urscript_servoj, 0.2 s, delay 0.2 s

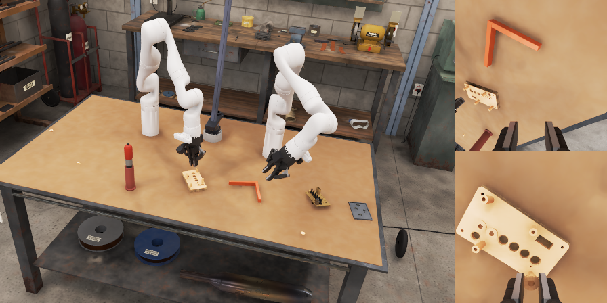R joints 31 38 -19 101 12 42 102, 381 11 88, -3 6 -100, -38 -92 -5, 15. L joints -5 39 29 84 -42 87 -87, 528 365 202, -6 -53 -85, 74 55 -40, 28. Camera 1915 461 1125, -84 -16 -52, -23 97 8
servoj([0.5487, 0.6605, -0.3388, 1.7591, 0.2173, 0.7317, 1.7738]) # right
rq_move(211) # right
servoj([-0.0935, 0.6835, 0.5103, 1.4592, -0.7417, 1.5197, -1.5164]) # left
rq_move(172) # left

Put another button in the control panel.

servoj([0.6254, 0.6906, -0.2903, 1.7574, 0.2702, 0.7305, 1.7142]) # right
rq_move(232) # right
servoj([-0.0839, 0.7764, 0.5561, 1.3498, -0.6418, 1.3671, -1.4428]) # left
